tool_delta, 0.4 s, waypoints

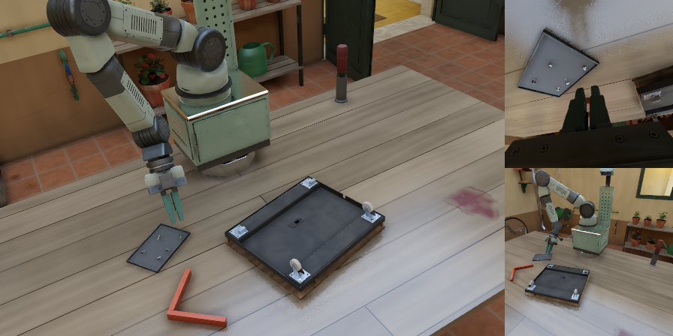R -264 800 922, 20 84 -50, 93 0 38, 10. Camera 869, -5 58 81, 100 9 0

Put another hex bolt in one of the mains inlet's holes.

R525498541500465500500
